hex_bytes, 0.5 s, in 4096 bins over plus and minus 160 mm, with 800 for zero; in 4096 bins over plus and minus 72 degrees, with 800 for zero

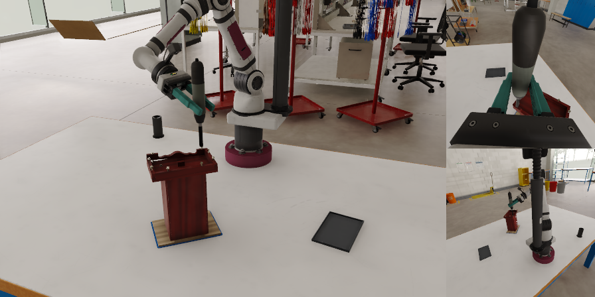R -54 326 971, 67 40 -63, -68 0 -73, 32. Camera 649, -1 41 91, 100 2 0

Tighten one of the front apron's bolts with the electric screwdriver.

7EC80580E7FF7F9802FFB
